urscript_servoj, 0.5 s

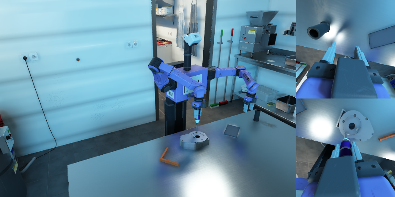R joints 156 32 30 123 -27 -69 45, 411 -178 213, 0 1 -100, 38 -93 -1, 35. L joints 88 75 89 114 -58 -106 73, 450 330 126, 0 0 -100, 0 -100 0, 60. Torso joints 700. Base. Camera 1367 -1051 964, -81 41 -43, 47 88 -5
servoj([2.7228, 0.5519, 0.5190, 2.1445, -0.4789, -1.2020, 0.7839]) # right
rq_move(160) # right
servoj([1.5298, 1.3108, 1.5586, 1.9976, -1.0164, -1.8490, 1.2704]) # left
rq_move(93) # left
set_torso([0.700])
set_base([0.000, 0.000, 0.0000])

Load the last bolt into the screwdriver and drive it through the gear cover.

servoj([2.7304, 0.5559, 0.5160, 2.1531, -0.4787, -1.2010, 0.7837]) # right
rq_move(187) # right
set_base([0.000, 0.000, -0.0005])
